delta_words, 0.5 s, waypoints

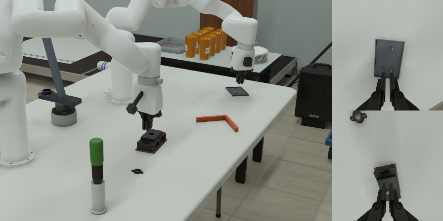R -53 683 1578, -2 100 2, -84 -3 55, 5. L 357 709 2175, -6 99 10, 96 3 28, 8. Camera 786, 1 37 93, 100 -2 0

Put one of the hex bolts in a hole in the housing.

R right 0 close 5 L right 5 down 2 away 8 tipaway 1 ccw 1 tipright 1 open 1
